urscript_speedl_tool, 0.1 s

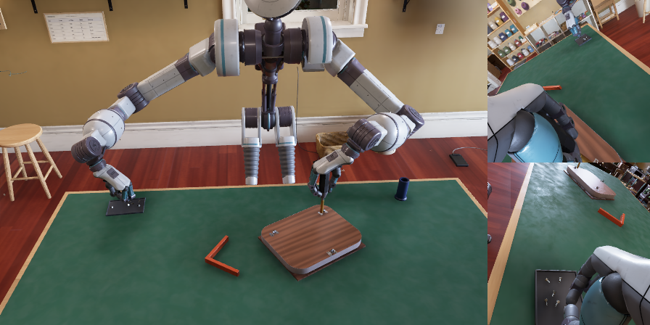R -519 996 1315, -10 99 12, 89 14 -42, 0, tips 24 47 132, 28 68 135, 9 55 79. L 267 880 1199, 0 100 0, 98 0 20, 21, tips 24 -38 153, 34 -78 154, 8 -80 154. Base. Camera 1795, -1 53 85, 100 3 0

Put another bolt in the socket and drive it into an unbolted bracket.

speedl(in_tool([0.015, 0.124, -0.027, 0.04, 0.08, 0.72]), a=5) # right
rq_move(255) # right
set_thumb([0.000, 0.000, 0.000]) # right
set_index([0.000, 0.000, 0.000]) # right
set_middle([0.000, 0.000, 0.000]) # right
speedl(in_tool([0.003, 0.001, 0.004, 0.00, 0.00, 0.00]), a=5) # left
rq_move(242) # left
set_thumb([0.000, 0.000, 0.000]) # left
set_index([0.000, 0.000, 0.000]) # left
set_middle([0.000, 0.000, 0.000]) # left
set_base([0.000, 0.000, 0.00])
